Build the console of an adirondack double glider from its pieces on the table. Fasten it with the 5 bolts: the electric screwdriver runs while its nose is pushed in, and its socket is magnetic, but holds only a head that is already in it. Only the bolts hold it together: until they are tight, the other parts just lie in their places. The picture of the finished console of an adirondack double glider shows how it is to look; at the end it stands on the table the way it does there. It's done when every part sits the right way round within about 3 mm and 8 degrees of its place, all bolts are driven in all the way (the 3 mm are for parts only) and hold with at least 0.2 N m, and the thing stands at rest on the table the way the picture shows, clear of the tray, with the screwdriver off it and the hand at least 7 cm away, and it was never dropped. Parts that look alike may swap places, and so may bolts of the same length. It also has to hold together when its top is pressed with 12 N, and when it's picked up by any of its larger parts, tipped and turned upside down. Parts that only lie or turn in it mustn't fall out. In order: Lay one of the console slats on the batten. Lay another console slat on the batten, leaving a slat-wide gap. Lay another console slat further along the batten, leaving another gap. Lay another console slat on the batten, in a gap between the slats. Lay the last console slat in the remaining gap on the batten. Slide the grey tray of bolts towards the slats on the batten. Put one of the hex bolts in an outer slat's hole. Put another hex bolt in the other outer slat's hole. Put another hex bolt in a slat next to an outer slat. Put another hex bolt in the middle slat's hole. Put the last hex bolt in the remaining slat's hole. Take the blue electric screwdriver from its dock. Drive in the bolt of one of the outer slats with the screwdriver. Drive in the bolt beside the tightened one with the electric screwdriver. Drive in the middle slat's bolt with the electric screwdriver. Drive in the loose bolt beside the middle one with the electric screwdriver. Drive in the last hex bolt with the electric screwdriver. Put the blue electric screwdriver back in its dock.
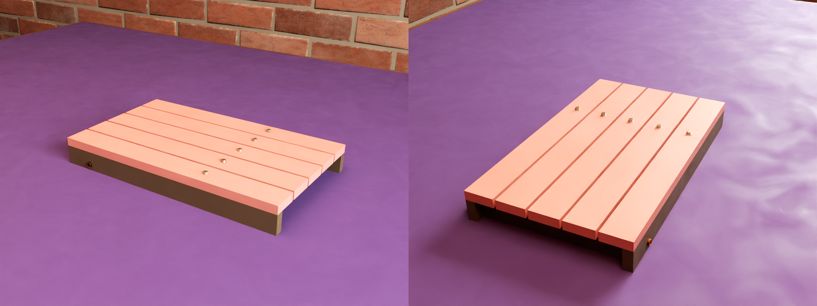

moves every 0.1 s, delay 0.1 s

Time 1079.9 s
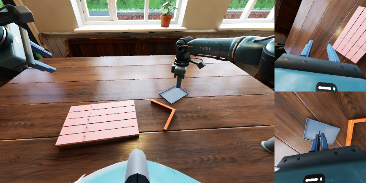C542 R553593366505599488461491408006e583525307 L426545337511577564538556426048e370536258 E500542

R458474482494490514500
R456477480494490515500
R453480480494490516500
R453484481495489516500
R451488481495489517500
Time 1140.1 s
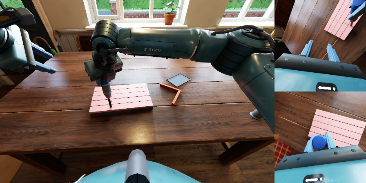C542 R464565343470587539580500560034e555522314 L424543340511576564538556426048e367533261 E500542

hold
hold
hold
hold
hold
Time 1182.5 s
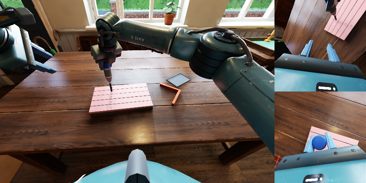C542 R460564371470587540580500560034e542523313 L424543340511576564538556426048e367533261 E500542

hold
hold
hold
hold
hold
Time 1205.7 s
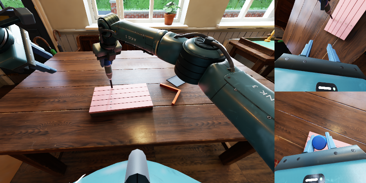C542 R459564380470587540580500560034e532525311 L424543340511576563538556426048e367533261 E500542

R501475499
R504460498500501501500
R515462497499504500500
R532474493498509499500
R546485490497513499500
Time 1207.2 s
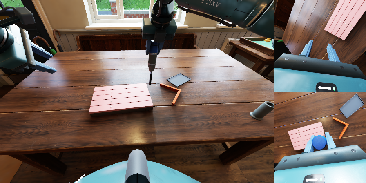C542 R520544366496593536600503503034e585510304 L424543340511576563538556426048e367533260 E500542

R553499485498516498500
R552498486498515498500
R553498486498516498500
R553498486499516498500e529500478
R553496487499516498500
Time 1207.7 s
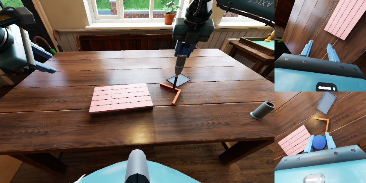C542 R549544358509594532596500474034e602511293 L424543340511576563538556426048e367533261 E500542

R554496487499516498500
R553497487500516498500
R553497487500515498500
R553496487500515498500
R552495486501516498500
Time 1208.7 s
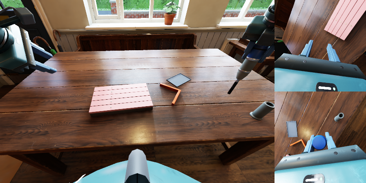C542 R607541344532592523565496424034e624518268 L424543340511576563538556426048e367533261 E500542

R550497486503515497500
R551497487503515496500
R551496487503515496500
R550495488503514497500
R544499489503513497500
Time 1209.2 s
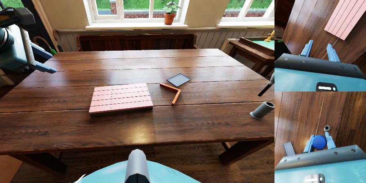C542 R635539336544588517541498409034e628523260 L424543340511576563538556426048e367533260 E500542

R532509492503510498500
R520515496502506498500
R509515499
R502512501500500500500
hold
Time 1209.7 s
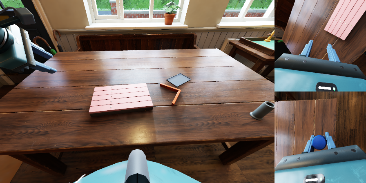C542 R648546333549586514529500404034e630527256 L424543340511577563538556426048e367533261 E500542

hold
hold
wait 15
R499500500
R499506500
R499513500
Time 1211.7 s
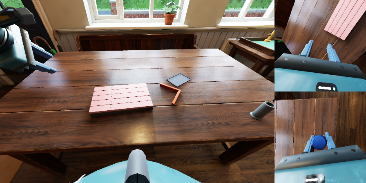C542 R648547334548586515529500404034e630527256 L424543340511576563538556426048e367533261 E500542

R500520501
R500526501
R500530500
R500530499
R500527499
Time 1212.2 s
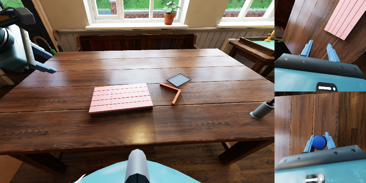C542 R648560334548586515529500404034e631531253 L424543340511577563538556426048e367533260 E500542

R499522500
R499514500
R500509500
R500506500
R500505500
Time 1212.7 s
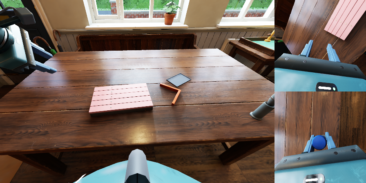C542 R648570334548586515529500404034e632533252 L424543340511576563538556426048e367533260 E500542

hold
hold
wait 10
R500500500500500500524
hold
hold
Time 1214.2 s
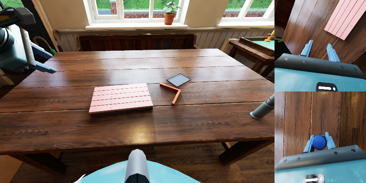C542 R648571334549586514529499404034e631533252 L424543340511576563538556426048e367533261 E500542

hold
hold
hold
R500501500
hold
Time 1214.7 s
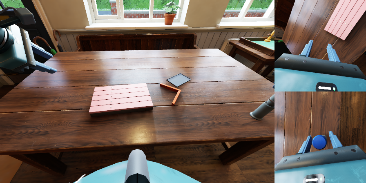C542 R648571334549586514529499404058e632533252 L424543340511576563538556426048e367533261 E500542

hold
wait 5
R498496499
R495491499
R491484498
R486476497e499492501
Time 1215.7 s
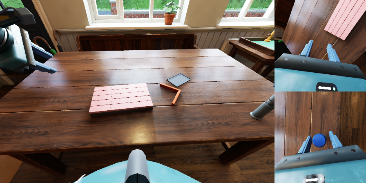C542 R646568334549586514529499404058e631532253 L424543340511576563538556426048e367533261 E500542

R483471495
R483469495
R483466495
R483463496
R487468496
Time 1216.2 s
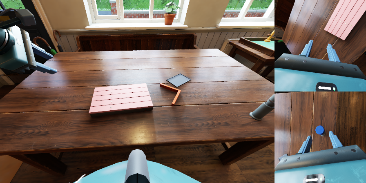C542 R637550331548586514529500404058e631528255 L424544340511576563538556426048e367533260 E500542

R492479497
R496489498
hold
hold
hold
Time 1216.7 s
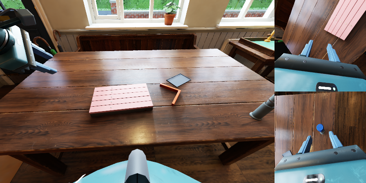C542 R635544330548586514529499404058e630526257 L424544340511576563538556426048e367533260 E500542

hold
hold
hold
hold
hold
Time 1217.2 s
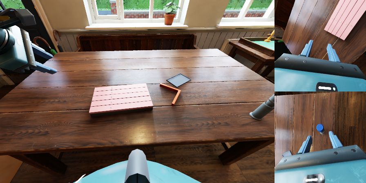C542 R635544330548586514529499404058e630526257 L424544340511576563538556426048e367533260 E500542

hold
hold
hold
hold
hold
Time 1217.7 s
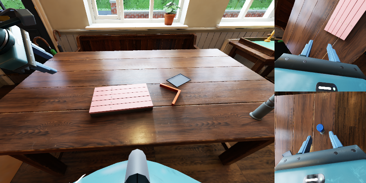C542 R635544330548586514529499404058e630526257 L424544340511576563538556426048e367533260 E500542

done
